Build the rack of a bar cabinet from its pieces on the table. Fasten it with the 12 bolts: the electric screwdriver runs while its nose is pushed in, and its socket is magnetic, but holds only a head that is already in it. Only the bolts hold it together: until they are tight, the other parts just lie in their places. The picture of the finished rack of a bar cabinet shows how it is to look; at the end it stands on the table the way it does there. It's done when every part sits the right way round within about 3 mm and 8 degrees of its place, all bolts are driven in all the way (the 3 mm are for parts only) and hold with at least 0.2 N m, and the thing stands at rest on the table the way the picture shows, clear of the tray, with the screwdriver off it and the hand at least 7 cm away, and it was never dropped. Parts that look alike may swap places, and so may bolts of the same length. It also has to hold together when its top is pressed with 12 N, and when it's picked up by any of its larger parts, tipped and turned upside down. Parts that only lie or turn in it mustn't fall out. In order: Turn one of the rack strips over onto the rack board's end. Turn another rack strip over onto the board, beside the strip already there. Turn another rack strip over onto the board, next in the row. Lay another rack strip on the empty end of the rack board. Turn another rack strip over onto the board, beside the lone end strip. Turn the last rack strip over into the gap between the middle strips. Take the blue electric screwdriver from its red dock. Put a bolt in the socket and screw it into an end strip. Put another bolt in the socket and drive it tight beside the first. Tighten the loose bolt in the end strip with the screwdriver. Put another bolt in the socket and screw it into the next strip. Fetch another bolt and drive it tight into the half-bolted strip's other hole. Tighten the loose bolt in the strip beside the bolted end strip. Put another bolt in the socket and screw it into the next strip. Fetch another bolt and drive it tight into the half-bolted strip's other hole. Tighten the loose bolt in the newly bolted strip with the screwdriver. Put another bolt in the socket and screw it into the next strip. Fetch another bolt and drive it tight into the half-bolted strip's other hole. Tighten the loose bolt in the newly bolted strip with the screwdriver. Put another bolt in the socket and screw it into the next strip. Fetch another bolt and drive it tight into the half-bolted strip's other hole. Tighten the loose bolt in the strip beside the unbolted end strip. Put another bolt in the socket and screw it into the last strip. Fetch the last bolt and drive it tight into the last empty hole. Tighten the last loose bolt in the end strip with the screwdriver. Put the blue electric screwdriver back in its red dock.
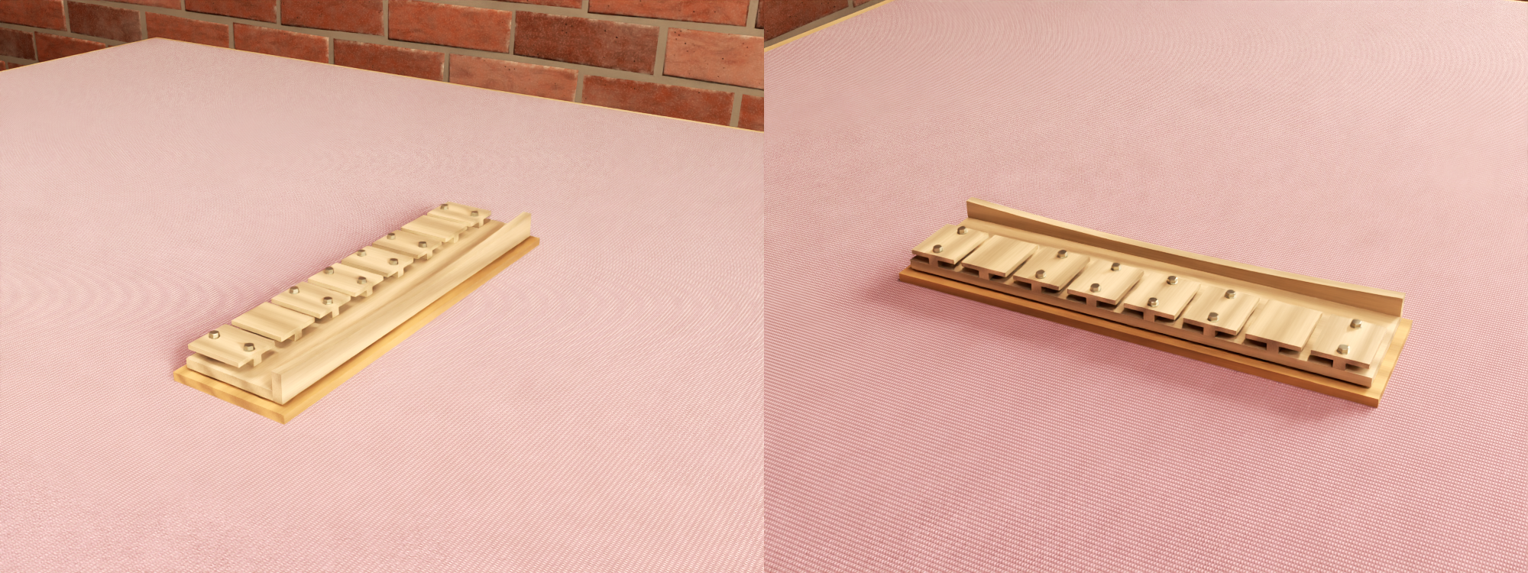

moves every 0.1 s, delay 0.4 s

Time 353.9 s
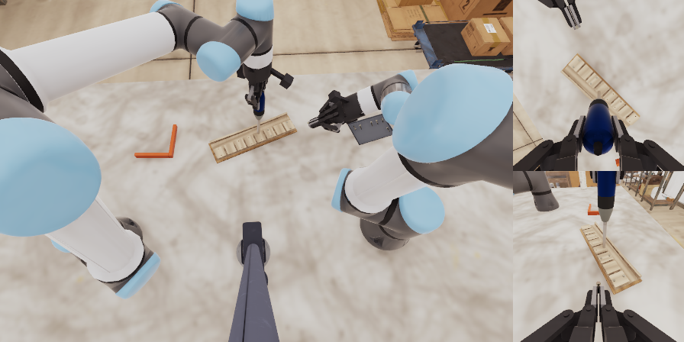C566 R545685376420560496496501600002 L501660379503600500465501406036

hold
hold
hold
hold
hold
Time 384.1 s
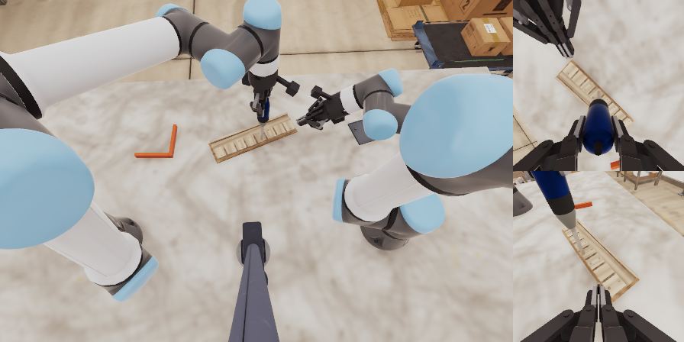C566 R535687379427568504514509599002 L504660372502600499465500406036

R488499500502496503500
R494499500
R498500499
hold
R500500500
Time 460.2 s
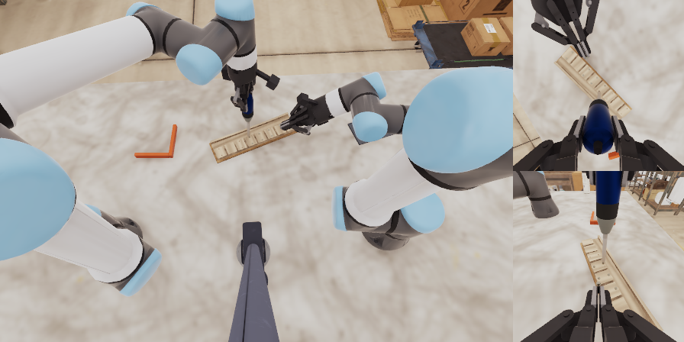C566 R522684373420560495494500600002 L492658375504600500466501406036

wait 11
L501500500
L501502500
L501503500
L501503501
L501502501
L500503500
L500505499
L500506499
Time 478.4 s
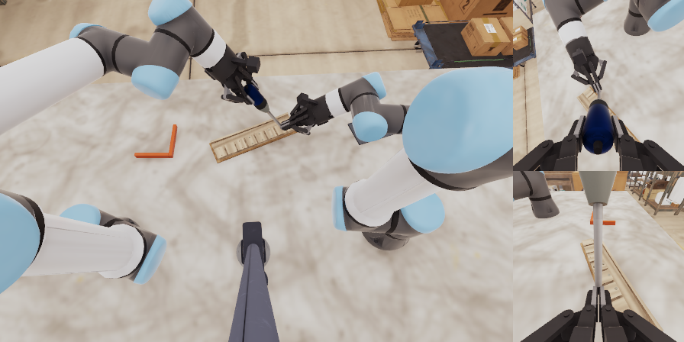C566 R522684373420560495494500600002 L496644371553585503472520406036

R508494501 L497500500
R513494502501499499500 L494501500
R524497505503494497500 L490502500500500501500
R532499507506488495500 L488502499500500504500
R537503508510480492500 L488501499500500507500
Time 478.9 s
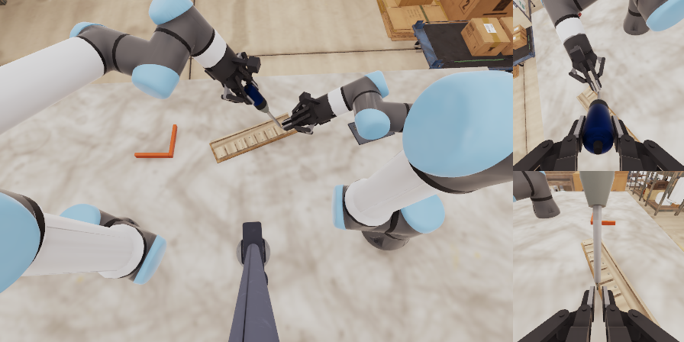C566 R524684373420560495493500600010 L496644371552585502472520406036

R539505509512475490500 L489500499499500510500
R538505509513473489500 L491499500499500513500
R535505509514473488500 L492500500499500514500
R534507509514473488500 L493502500499500514500
R533508508513472488500 L494503499499500515500
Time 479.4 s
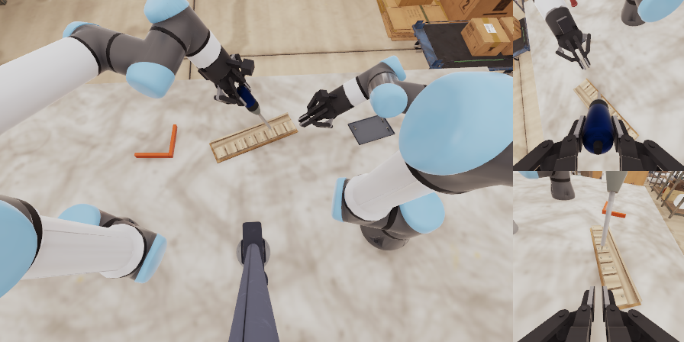C566 R540683377427567486471489595010 L490645371545589502471517406036

R533507509513473488500 L493504499499500515500
R532506510514473488500 L493506500500500513500
R532507509514473488500 L494511500500500510500
R533507509514473488500 L496514499499500507500
R533508510514473488500 L498513500500500504500
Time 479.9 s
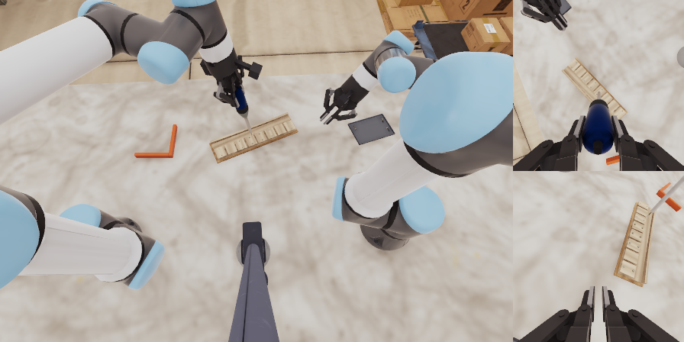C566 R559686381453585475426478564010 L486647370519598500467507406036

R534509510514473488500 L499510501
R535513511514473489500 L500507500500500500500
R535519511514475489500 L500505500
R527526508511481491500
R516528504507488494500
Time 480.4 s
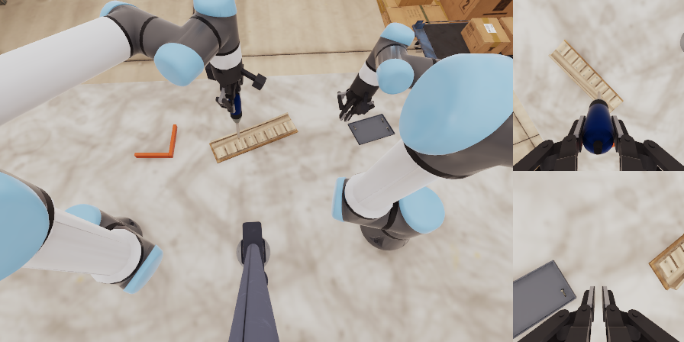C566 R577690386482597484402485514010 L483653370505600500467501406036

R508523502
R502515500502499498500
hold
hold
hold
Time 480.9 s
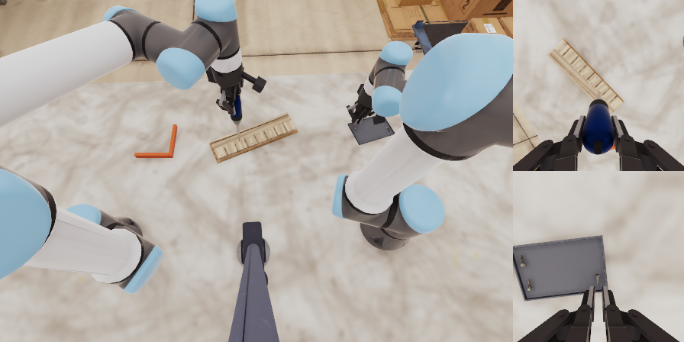C566 R591702390499600498402499478010 L483655370505600500467501406036

hold
hold
hold
hold
hold
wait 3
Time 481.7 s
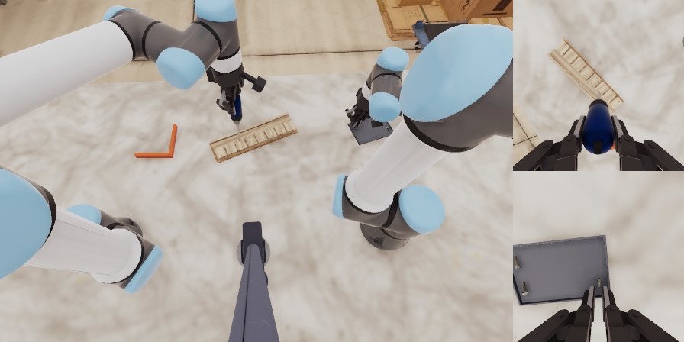C566 R591705390500600500402500478010 L483655370505600500467501406036

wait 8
R500502500 L500500500
R501504500 L499501501
R501504500 L500502501
R500503499 L500502500
R500502499
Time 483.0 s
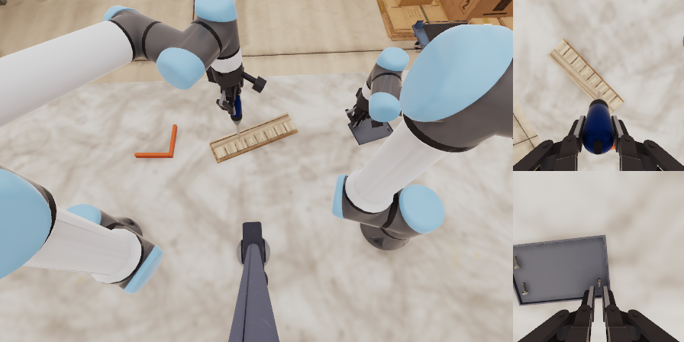C566 R591705390500600500402500478010 L483655370505600500467501406036

L500501500
R501501500
hold
R500501500
R500501500
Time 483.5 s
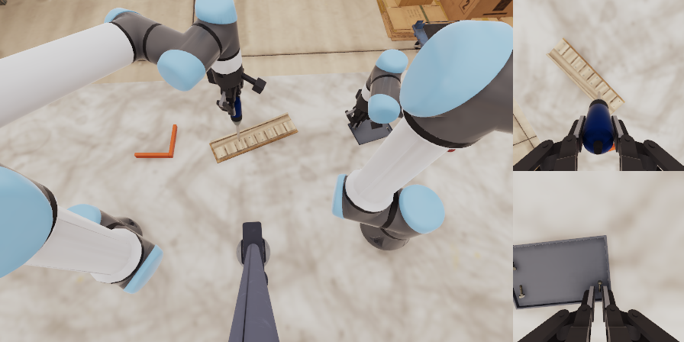C566 R591706390500600500402500478010 L483656371505600500467501406036

R500502500
hold
R500502501
hold
R500502501
hold
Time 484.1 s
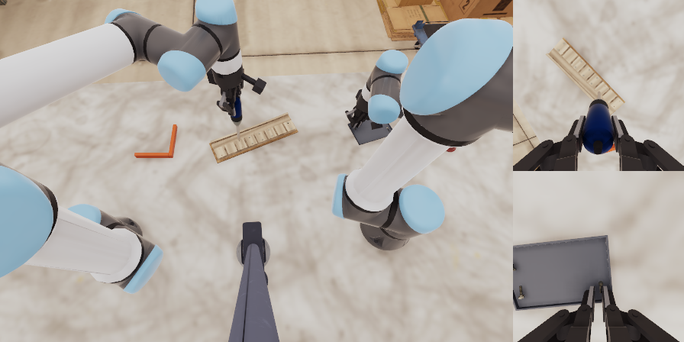C566 R592707390500600500402500478010 L483657371505600500467501406036

hold
hold
hold
hold
hold
hold
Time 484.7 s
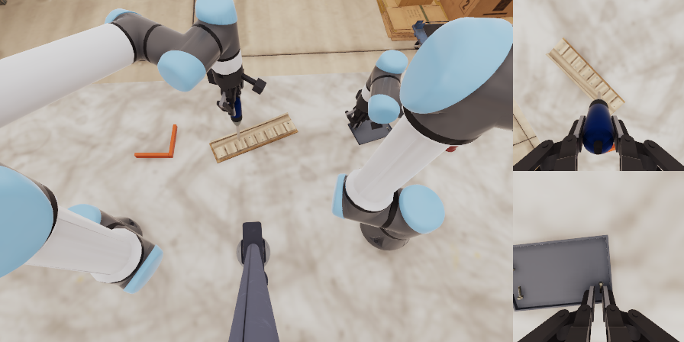C566 R592707390500600499403500478010 L483657371505600500467501406036

R500501500
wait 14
R500501500500500500490
L500500500
L501501500
L501502499
L500502499
L500501500
L500501500
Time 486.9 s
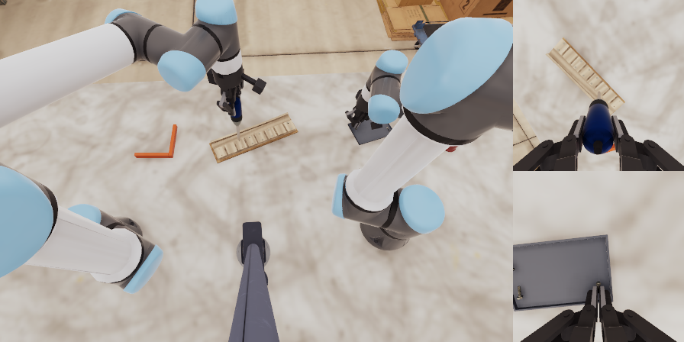C566 R592707391500600500402500478002 L483657371505600500467501406036

L500501500
L500501500
hold
hold
hold
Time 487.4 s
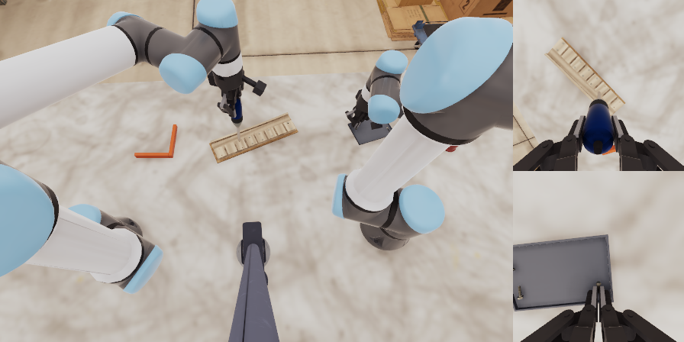C566 R592707391500600500402500478001 L483658370505600500467501406036

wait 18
L501501501
hold
L501500502
hold
L500500501
L500501500
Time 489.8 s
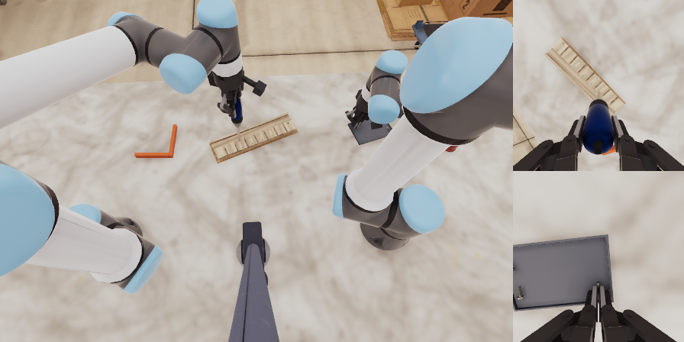C566 R592707391500600500402500478001 L483659371505600499467501406036

hold
hold
hold
hold
hold
hold
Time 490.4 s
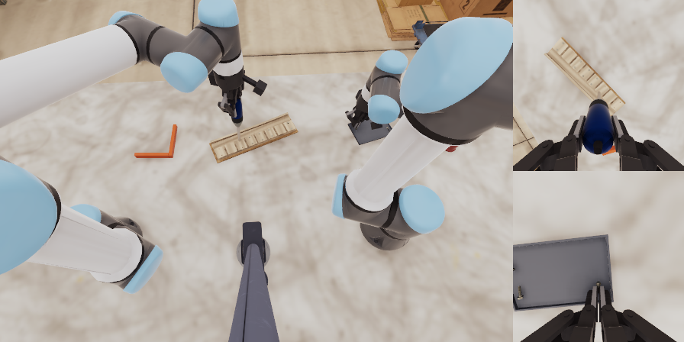C566 R592707391500600500402500478001 L484659371504600499467500406036

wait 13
R500500500
R500497500 L500502500
R500491500 L500503500
R497483499498503501500 L500504500
R490479497496507503500 L500504500
R479478494494512505500
R469480490491516507500 L500503500
R465486488489519508500 L500504500
R464490487488521509500
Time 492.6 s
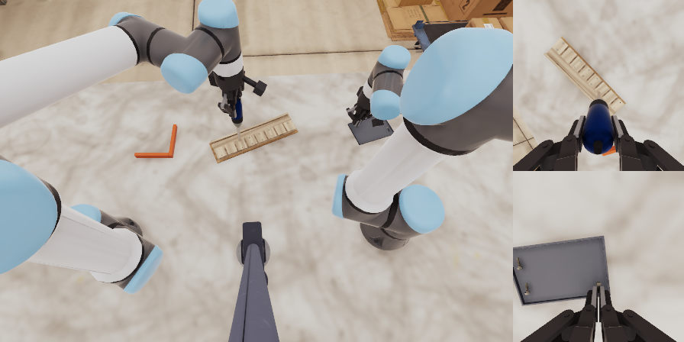C566 R590702390499600498402499481001 L484659371504600499467500406036

R464493487488521510500
R464495488488522510500
R466495489488522510500 L500504501
R467495490489521510500
R467495491489521510500
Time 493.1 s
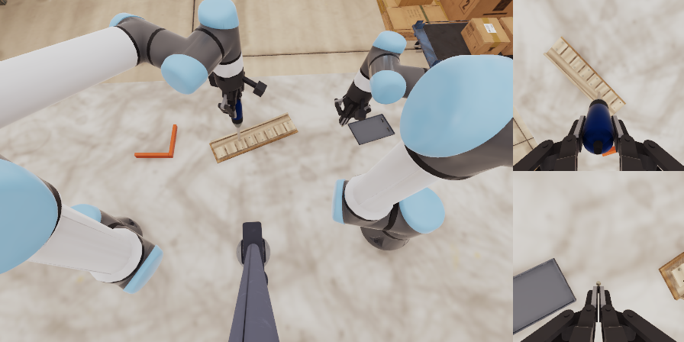C566 R573694384483597484402486516001 L484660371504600499467500406036

R468495491488522510500
R468495491488522510500
R468494491489522510500
R467495490489522509500
R466496490489522509500 L500503500
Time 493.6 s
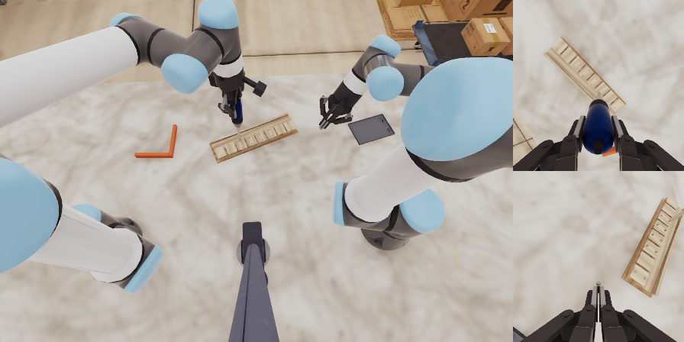C566 R555691378459588475421479557001 L484660371504600499467500406036

R465496489489521510500
R464495489489521510500
R463495489490521509500 L500503500
R463495489491520508500
R468495491493516507500 L501504500
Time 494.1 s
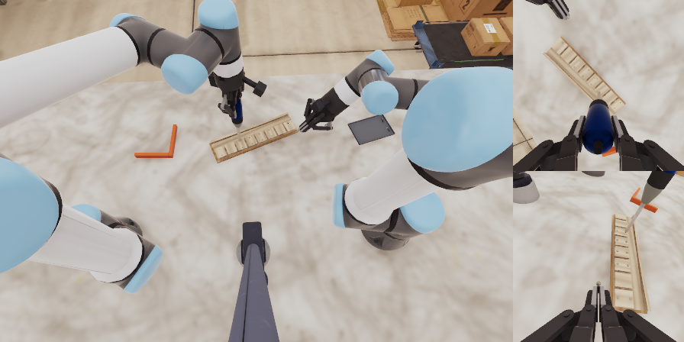C566 R538688373439576479450484585001 L484660371504600499467500406036

R475496492494512506500 L501503500
R484497494496508505500 L500500500
R491498497498504503500 L500498500
R495500499
R498500500500501501500
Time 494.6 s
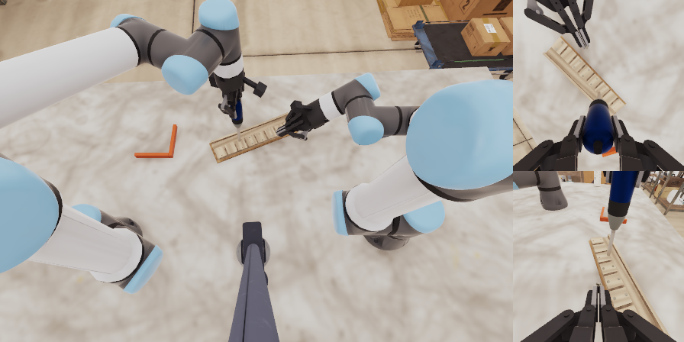C566 R518685367423563492487498599001 L484660371504600499467500406036

R500500500
hold
hold
hold
hold
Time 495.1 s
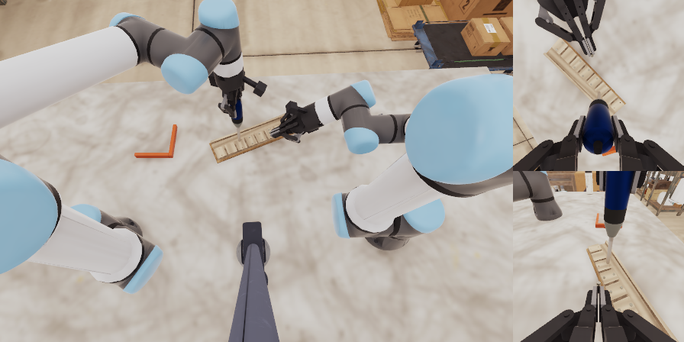C566 R514685366420560495494500600001 L484659371504600499467500406036

hold
hold
hold
hold
hold
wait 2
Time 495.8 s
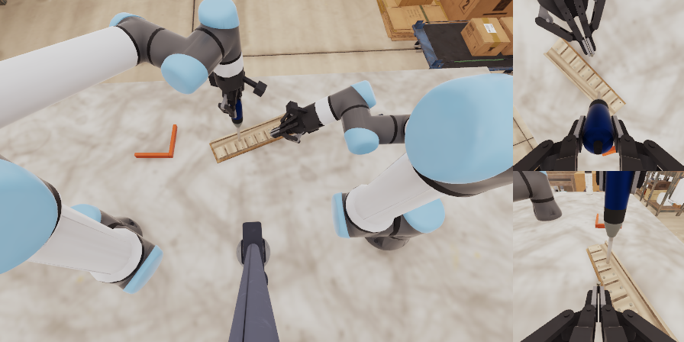C566 R514685366420559495494500600001 L484659371504600499467500406036

hold
hold
hold
hold
hold
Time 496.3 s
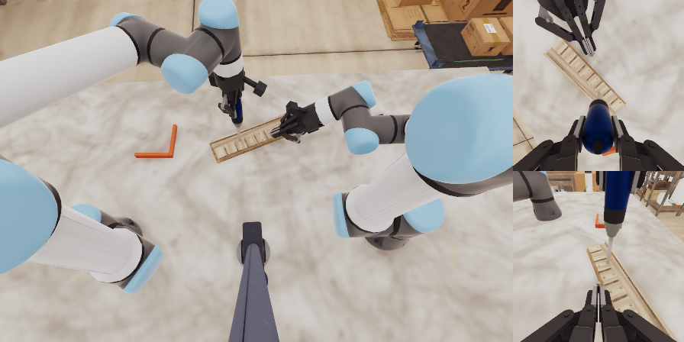C566 R514685366420559495494500600001 L484659371504600499467500406036

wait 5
L499501499501500499500
L495501498502500497500
L491501496502500495500
L487502495503500492500
L484502493505500491500
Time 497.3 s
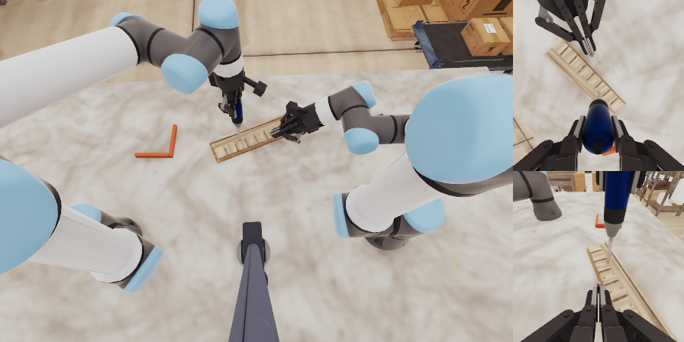C566 R514685366420559495494500600001 L484659371504600499467500406036

L483502493505500490500
L483503493505500490500
L484504493505500490500
L484505492505500490500
L485506493505500491500
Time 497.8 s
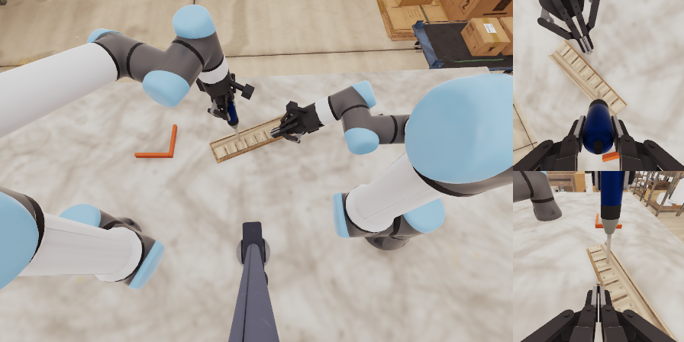C566 R514685366420559495494500600001 L478660368516599504467510406036

L486506493504500491500
L488505495503500492500
L491502496503500494500
L493497497
L497488499
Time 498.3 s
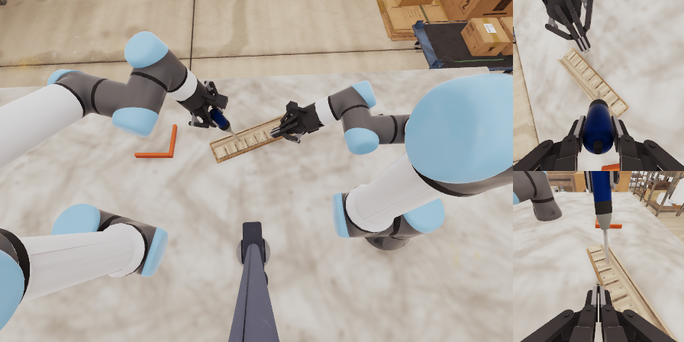C566 R514685366420559495494500600001 L470662364535593513470524408036

L503478499498500499500
L511471500496501498500
L520469502494502497500
L527470504493502496500
L530469504493502495500
